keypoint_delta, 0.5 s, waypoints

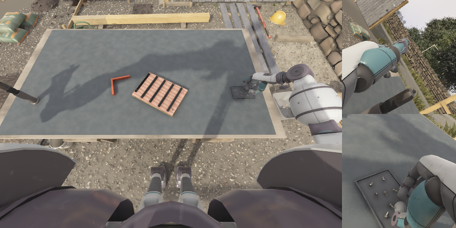R 517 699 456, -13 98 -12, -58 3 81, 0, tips 24 44 133, 27 73 136, 9 54 93. L -926 527 317, 50 0 87, 87 0 -50, 0, tips 83 -118 98, 33 -100 130, 7 -105 138. Base. Head 0 68. Camera 723, 0 93 38, 100 0 0

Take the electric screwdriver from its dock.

R500504500502500496497501503t500500500i500500500m500500500 L504517507500500500500500500t500500500i499500500m500500500 B500500500
